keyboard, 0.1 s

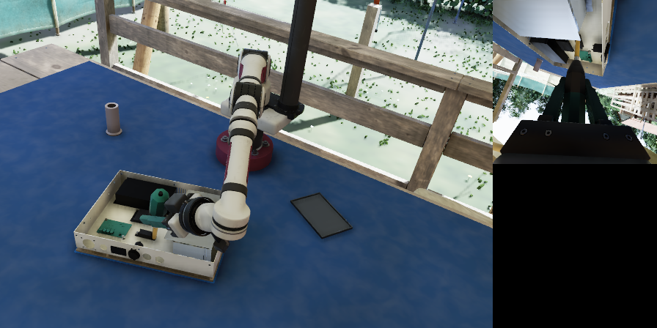R -132 633 684, -63 52 58, -54 24 -81, 34. Camera 768, 6 58 81, 100 -9 0

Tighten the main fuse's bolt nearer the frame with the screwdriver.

> a1 w1 x34
